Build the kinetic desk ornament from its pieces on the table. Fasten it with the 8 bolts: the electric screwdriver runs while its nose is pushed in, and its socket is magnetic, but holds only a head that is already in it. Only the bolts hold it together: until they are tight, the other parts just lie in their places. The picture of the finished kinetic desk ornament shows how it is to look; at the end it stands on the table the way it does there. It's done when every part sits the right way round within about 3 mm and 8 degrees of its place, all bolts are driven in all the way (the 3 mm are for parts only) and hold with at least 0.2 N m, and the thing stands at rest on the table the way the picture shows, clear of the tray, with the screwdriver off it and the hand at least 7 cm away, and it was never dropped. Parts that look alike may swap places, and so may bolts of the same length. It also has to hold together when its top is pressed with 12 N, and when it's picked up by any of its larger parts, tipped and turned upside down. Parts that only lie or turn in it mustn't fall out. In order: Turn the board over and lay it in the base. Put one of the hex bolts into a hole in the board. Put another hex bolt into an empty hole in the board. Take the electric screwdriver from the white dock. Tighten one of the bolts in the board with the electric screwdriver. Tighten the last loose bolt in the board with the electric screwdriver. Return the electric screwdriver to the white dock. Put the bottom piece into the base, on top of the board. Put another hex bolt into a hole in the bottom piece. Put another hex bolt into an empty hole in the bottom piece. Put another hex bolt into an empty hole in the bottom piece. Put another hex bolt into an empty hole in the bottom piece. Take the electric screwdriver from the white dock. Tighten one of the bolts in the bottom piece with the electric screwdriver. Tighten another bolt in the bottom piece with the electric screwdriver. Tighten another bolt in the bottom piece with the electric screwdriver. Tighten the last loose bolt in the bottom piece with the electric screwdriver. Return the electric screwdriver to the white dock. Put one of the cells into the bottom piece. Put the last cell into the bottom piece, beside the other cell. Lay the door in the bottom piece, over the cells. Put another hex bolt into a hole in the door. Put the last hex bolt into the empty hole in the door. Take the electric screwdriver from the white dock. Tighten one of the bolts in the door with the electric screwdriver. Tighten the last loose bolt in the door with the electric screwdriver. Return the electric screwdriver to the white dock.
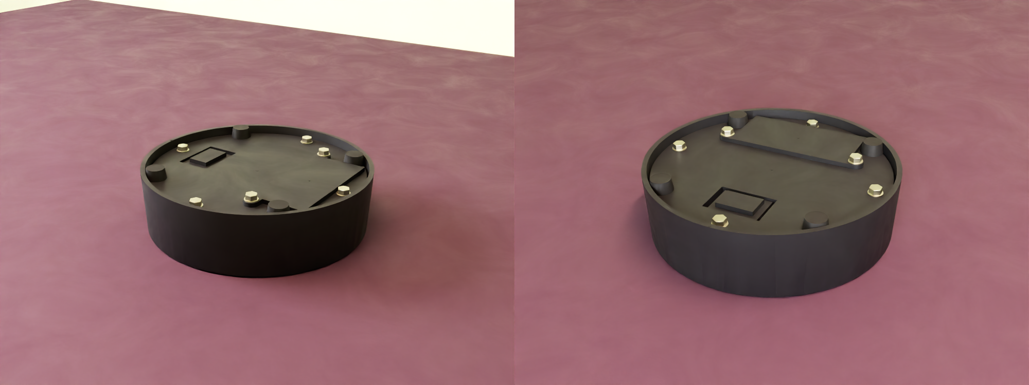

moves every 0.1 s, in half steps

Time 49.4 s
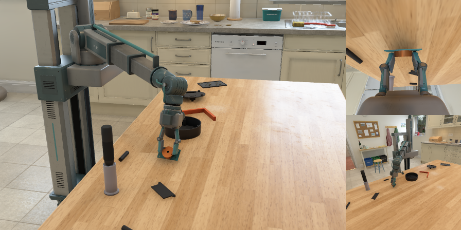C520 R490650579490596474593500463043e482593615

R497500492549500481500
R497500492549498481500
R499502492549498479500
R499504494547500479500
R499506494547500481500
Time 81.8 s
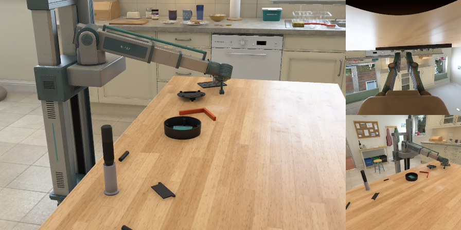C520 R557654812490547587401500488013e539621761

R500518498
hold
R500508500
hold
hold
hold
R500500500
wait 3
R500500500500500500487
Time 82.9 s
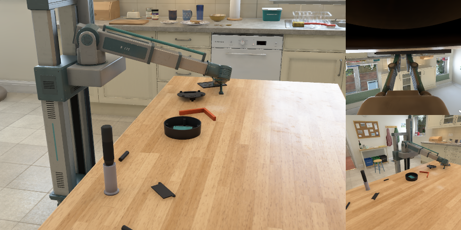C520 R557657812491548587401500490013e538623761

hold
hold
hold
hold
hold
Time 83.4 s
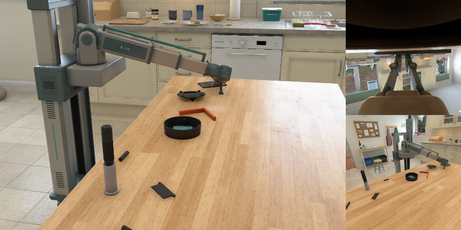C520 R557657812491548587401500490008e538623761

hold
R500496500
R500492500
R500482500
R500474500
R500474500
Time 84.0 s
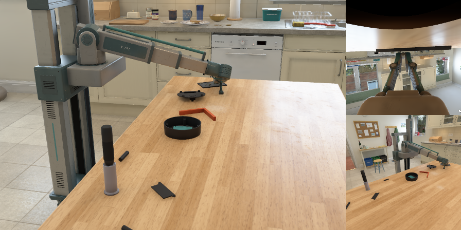C520 R557654812491548587401500490008e538621761

hold
R500490500
hold
hold
hold
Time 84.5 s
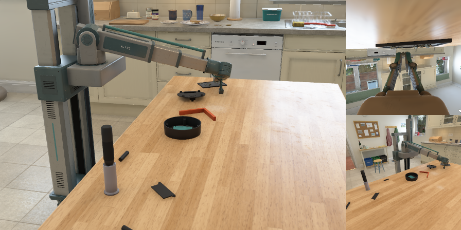C520 R557652812491548587401500490008e538619761

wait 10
R499482496
R498460488498500500500
R491436463492500503500
R482424434485500505500
R472428401477500506500
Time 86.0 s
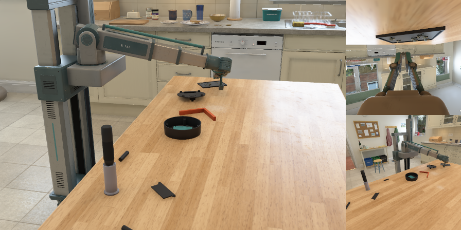C520 R556645808491550586401499490008e537611758

R465440376470500505500
R460456361469502506500
R459468353467502508500
R458480349465502508500
R457490345465502508500
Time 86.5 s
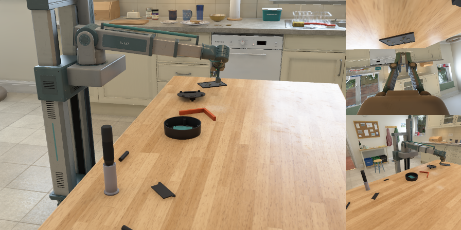C520 R549636783489565575401493492008e530596742

R459498341465504506500
R459502341463504507500
R461502340462504505500
R461502340463504507500
R461500342462504505500
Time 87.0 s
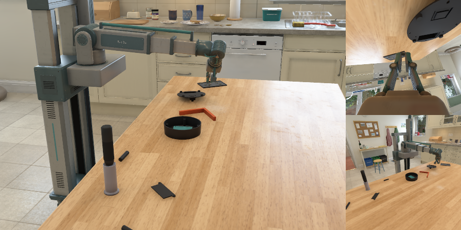C520 R541635753488580558401488497008e523588725

R459500343462504505500
R457502345462504505500
R458504347462506505500
R458506347464506505500
R457506345464506503500
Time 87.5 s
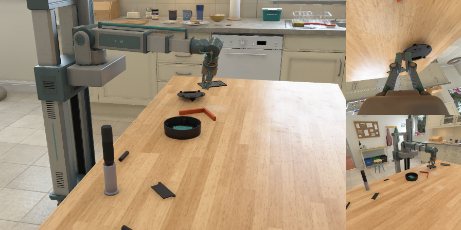C520 R534635724488591539401485504008e517583711

R459506341464506503500
R458504339462504503500
R460502339462506503500
R463500340462506501500
R463498340462506501500
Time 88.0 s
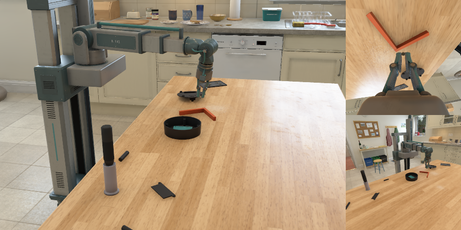C520 R526636695488598517402485512008e510580696

R460500339462506501500
R460502339464506501500
R459504341463506499500
R459504343463506499500
R459506345463506499500
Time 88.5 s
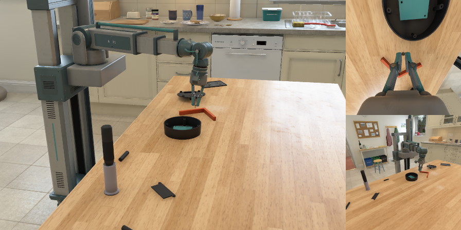C520 R518636665488599495402489519008e504580681

R462516357465504498500
R466532372469504498500
R475550407477502498500
R484564444486502499500
R493562473
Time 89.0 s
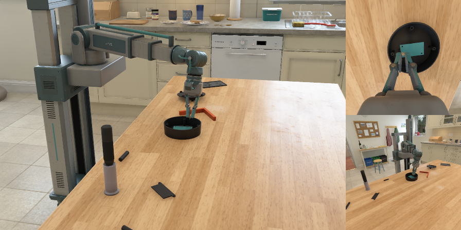C520 R512642643489597478403494523008e499586671

R498552490
R499538496
R500528500
R500520500
hold
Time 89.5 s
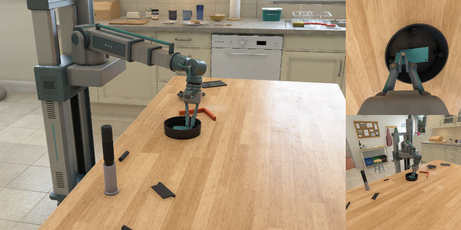C520 R512650642489597476403495524008e498593671

hold
hold
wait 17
R500502500
R502506500
R502508500
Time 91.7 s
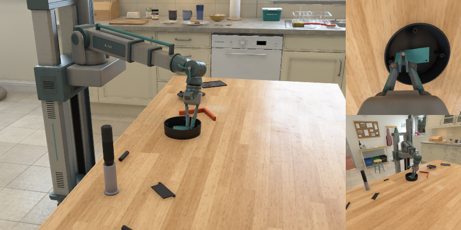C520 R512651642489597476403495524008e499593670

R502510500
hold
hold
hold
hold
R500500500
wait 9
R500502500
R500502500500500500515
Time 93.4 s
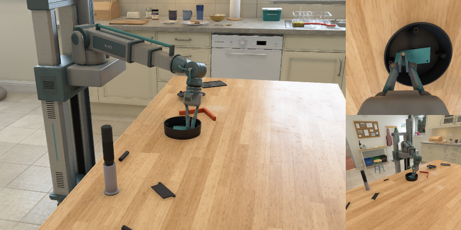C520 R512652642489597476403495524008e499594670

R500502500500500500507
R500502500
hold
hold
hold
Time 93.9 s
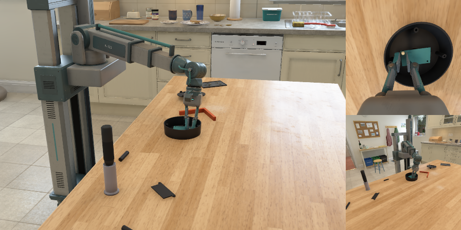C520 R512652642489597476403495524015e499595670

hold
hold
hold
hold
hold
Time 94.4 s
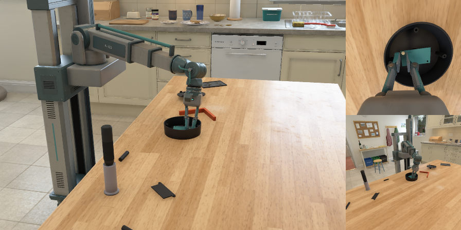C520 R512652642489597476403495524015e499595670

hold
hold
hold
hold
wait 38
R500496500
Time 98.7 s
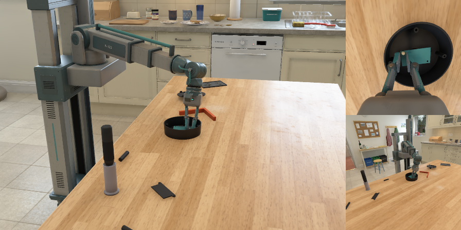C520 R512652642489597476403495524015e499595670

R500476500
R501452504
R506428521502498502500
R512414545505494505500
R523426583512488510500
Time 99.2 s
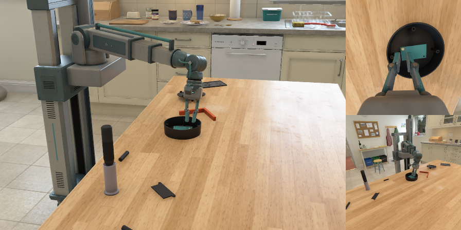C520 R513644644489597477403494523015e499587672

R531448614517484513500
R539472637521480516500
R543488647524478518500
R544496651526478518500
R543498655527478515500
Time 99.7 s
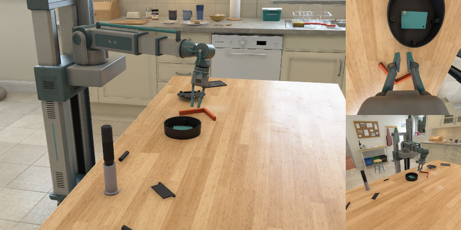C520 R520637668481597487402482509015e508581687

R545500656527478515500
R545500658529478513500
R547500656529478513500
R547500654529478513500
R545500655528478511500
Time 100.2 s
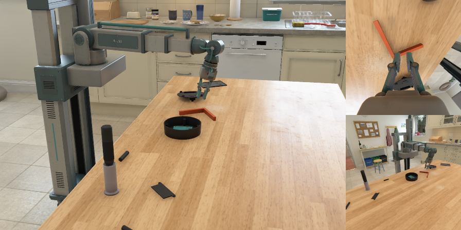C520 R528637697473596501404473491015e520582705

R543500655530478511500
R543500657530478511500
R545502656532478508500
R547502656532478508500
R548500654532480508500
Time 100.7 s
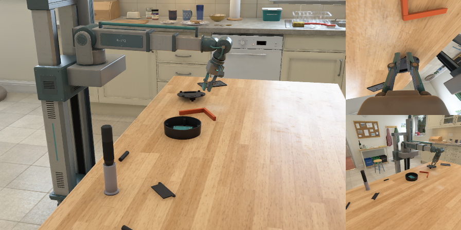C520 R536637726466593514408471472015e531583723

R550500653532480508500
R552498651532480506500
R552498651534480506500
R550498651533482504500
R548498654533482504500
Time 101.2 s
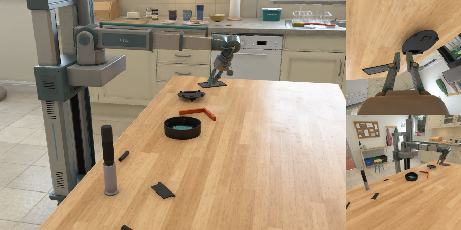C520 R546636755459587527415474455015e544586741

R547498654533482502500
R545498655533482502500
R544500653535484502500
R544504651535484502500
R545512646533486500500
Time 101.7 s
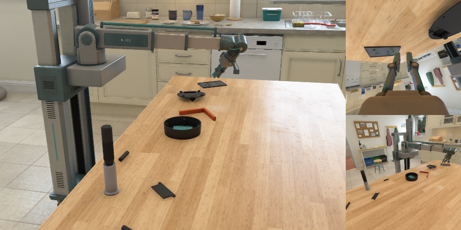C520 R554636783454579540421484441015e556590760

R544520640533486500500
R542530631530488499500
R538544619528488499500
R533560602524490498500
R524568575518494499500
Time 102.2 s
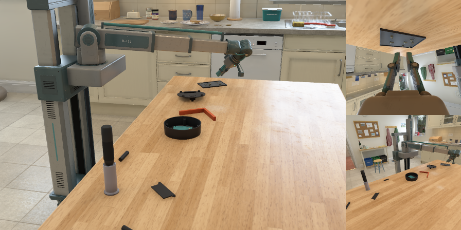C520 R562642808450571549427496432015e566599776

R515568550
R507558525
R504542511504500499500
hold
R500512500
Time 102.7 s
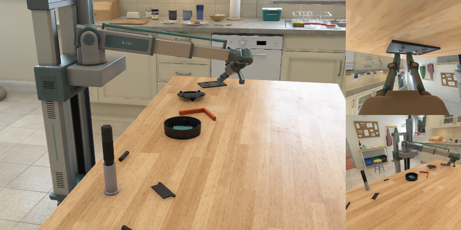C520 R564653814449568553428500431015e568610780

hold
hold
hold
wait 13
R500506500500502500500
R500514500498504500500
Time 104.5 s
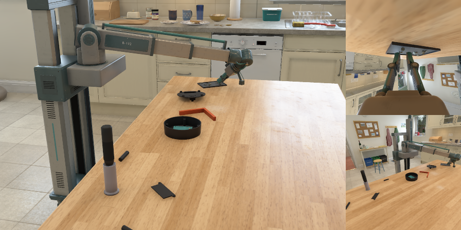C520 R564653814449568553428500431015e568610780

R500518500
R500518500
R500514500500502500500
hold
hold
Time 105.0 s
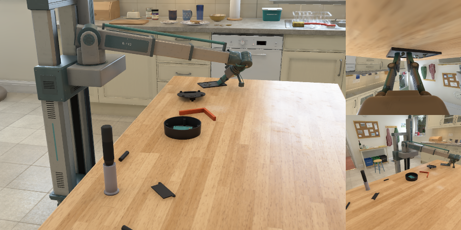C520 R564656814450568553427500432015e568613780

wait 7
R500500500500500500492
R500500500500500500492
R500500500500500500492
R500500500500500500488
hold
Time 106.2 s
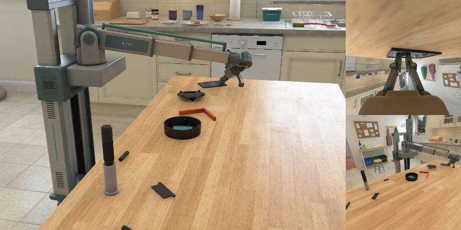C520 R564656814450568554426500432009e568613780

hold
hold
R500494500
R500488500
R500478500
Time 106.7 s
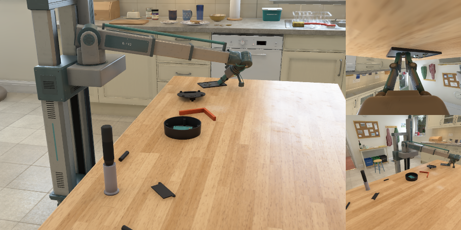C520 R564656814450568553426500432008e568612780

R500472502
R500476502
hold
R500492500
hold
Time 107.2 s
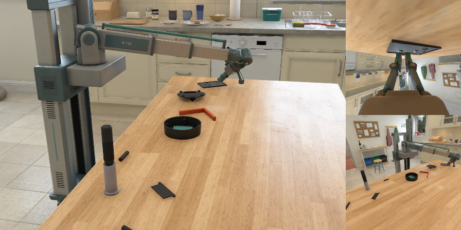C520 R564652814450568553426500432008e567609780

hold
hold
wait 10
R499488496498500500500
R496466491
R486444468492502499500
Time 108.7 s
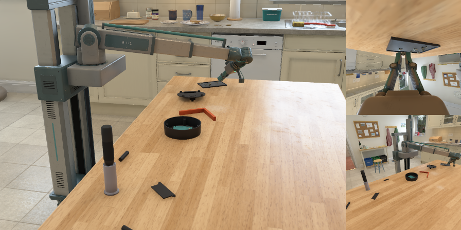C520 R564649813450569553426499432008e567608780

R474430438484502499500
R460432406475504498500
R450442383469506498500
R441458368465508496500
R438472361463510497500
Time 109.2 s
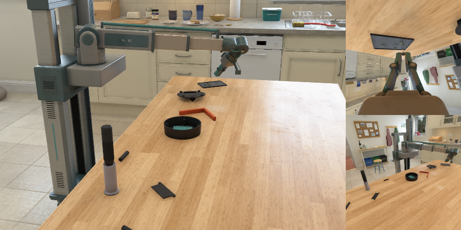C520 R556638795454578543424489436008e559593770

R437482357462510495500
R438490351462510495500
R440494350462510493500
R442500348460510493500
R442502350460510493500
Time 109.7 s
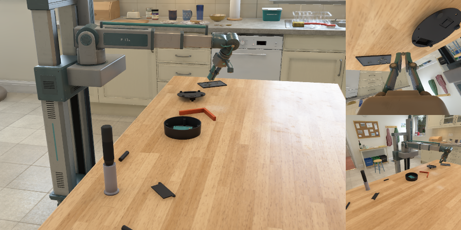C520 R544636767459588526419478446008e544586754

R440504352462512491500
R438504353462512491500
R437504353461512489500
R437502355461512489500
R435502353463512488500
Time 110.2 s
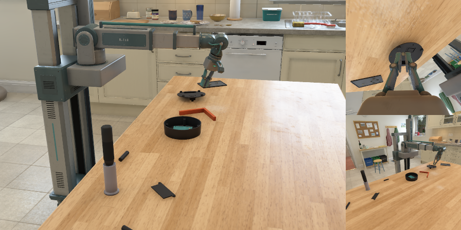C520 R533637740467594507413472459008e528583740

R437500353463512486500
R438500353465512486500
R440500350465514484500
R440500350465514484500
R440498350464514482500
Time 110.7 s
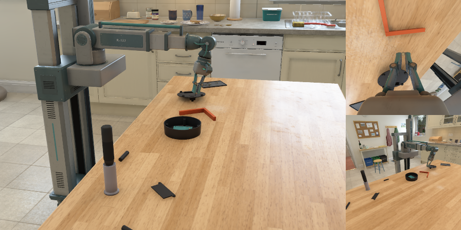C520 R521637712475596488407473473008e512582726

R441498354464514482500
R441498354466512480500
R443500354466512480500
R441500354468512479500
R439500355467512477500
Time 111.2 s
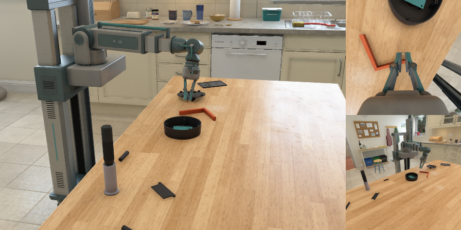C520 R510637685486594470403481486008e496582712

R439500355467512477500
R439500355469512477500
R442510360471512477500
R448528371474510480500
R460550402481508483500
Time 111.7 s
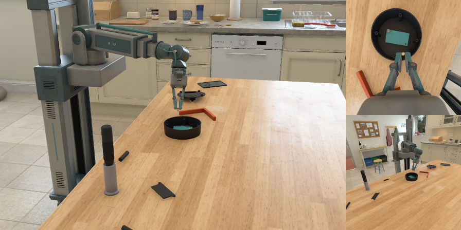C520 R498639659496589454400493496008e481585699

R477566439
R489566472
R498554490
R500540498
R502528500
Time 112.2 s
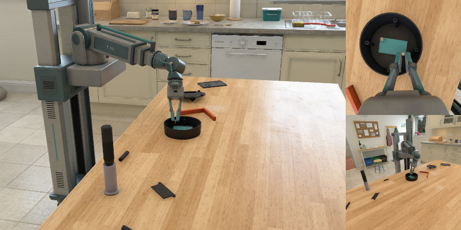C520 R496649653498587450400497498008e477595695

R500522500500500500500
hold
hold
hold
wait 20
R500502500
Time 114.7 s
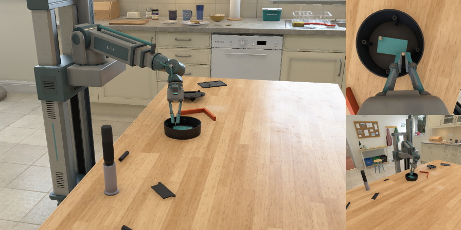C520 R496651653498587450400497498008e477597695

R500506500
R502510500
R502512500
R502510502
hold
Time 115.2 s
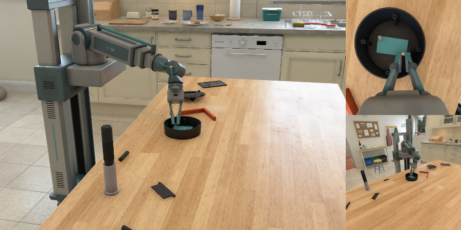C520 R497653653498587450400497498008e478599695

hold
hold
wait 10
R500506500503502504500
R498506500506506509500
hold
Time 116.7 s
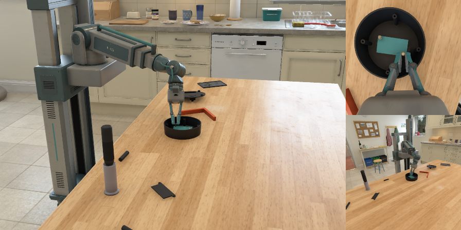C520 R497653653497587450400496499008e478599695

R498506502506506509500
hold
hold
R498498500500500500500
hold
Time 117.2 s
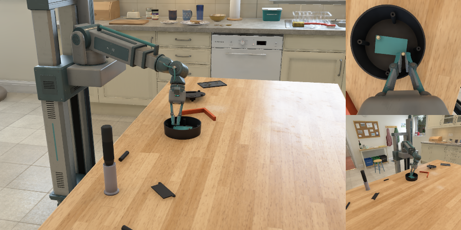C520 R497653653492588452400492501008e481599694

hold
hold
hold
hold
hold
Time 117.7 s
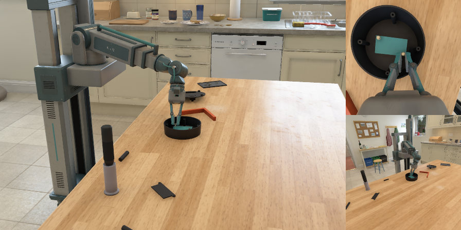C520 R497653653493588452400492501008e480599694

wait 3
R500500500500500502514
R500500500500500502506
hold
R500500500500500500500
hold
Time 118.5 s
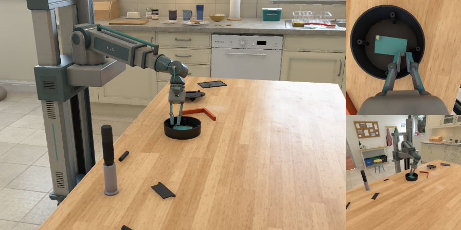C520 R496653653492588452400492501014e481599694

hold
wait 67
R500490500
R500476500
R500456500e500456500
R500438500e500436500
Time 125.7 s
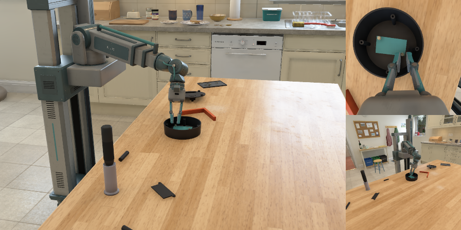C520 R496650654492588452400492501014e480596694

R500424500e502420500
R500418500e502412500
R500416500e502410500
R500420500e502414500
R500432500e502424500
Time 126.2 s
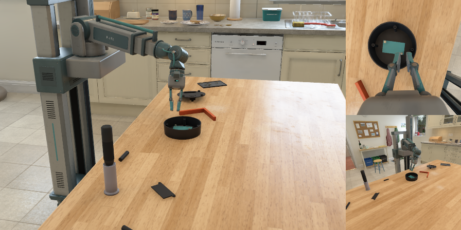C520 R496635654492588453400492501014e480582694

R500448500e502440500
hold
hold
hold
hold
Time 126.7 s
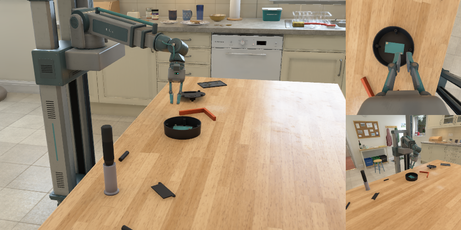C520 R496629653492588452400492501014e480575694

R500498500
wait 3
B500498500
B500490500
B500478500
B500465499
